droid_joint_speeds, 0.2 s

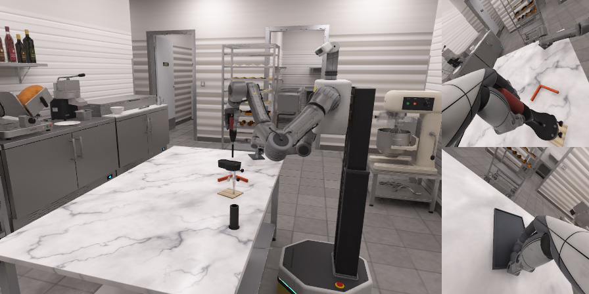R joints 10 8 2 88 -30 -98 88, 510 -453 764, 0 -1 -100, -5 -100 1, 0, tips 19 43 120, 20 58 121, 7 47 73, -11 44 65. L joints 30 54 0 131 87 -95 -2, 521 276 1130, 0 -1 -100, -50 86 -1, 29, tips 15 -29 134, 23 -74 135, 6 -74 135, -11 -68 131. Torso joints 795. Base. Camera 136 1793 1424, 28 -93 -24, -96 -29 0

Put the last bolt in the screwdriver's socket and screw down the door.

[0.00, 0.00, 0.00, -0.02, 0.00, 0.01, 0.01, 1.00, 0.000, 0.000, 0.000, 0.000, 0.000, 0.000, 0.000, 0.000, -0.005, 0.000, 0.000, -0.005, 0.00, 0.00, 0.00, 0.00, 0.00, 0.00, 0.00, 0.87, 0.000, 0.000, 0.000, 0.000, 0.000, 0.000, 0.000, 0.000, 0.000, 0.000, 0.000, 0.000, 0.000, 0.000, 0.000, 0.00]
